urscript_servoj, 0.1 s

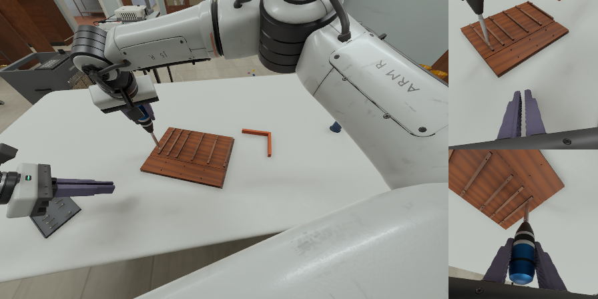R joints 109 -6 -108 67 -93 67 -111, 606 86 178, 51 5 -86, -10 99 0, 37. L joints 56 74 -64 109 110 -58 140, 444 228 81, 17 -62 -76, -90 -41 13, 7. Torso joints 286. Base. Head -20 50. Camera 143 -26 490, 60 -22 -77, -34 -94 0
servoj([1.9002, -0.0962, -1.8877, 1.1634, -1.6307, 1.1757, -1.9300]) # right
rq_move(181) # right
servoj([0.9824, 1.2988, -1.1202, 1.9040, 1.9195, -1.0143, 2.4465]) # left
rq_move(240) # left
set_torso([0.286])
set_base([0.000, 0.000, 0.0000])
set_head([-0.3480, 0.8743])

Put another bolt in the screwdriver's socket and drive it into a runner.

servoj([1.9027, -0.0963, -1.8855, 1.1646, -1.6283, 1.1783, -1.9288]) # right
rq_move(200) # right
servoj([1.0489, 1.2864, -1.1297, 1.8822, 1.8076, -1.1658, 2.5658]) # left
rq_move(237) # left
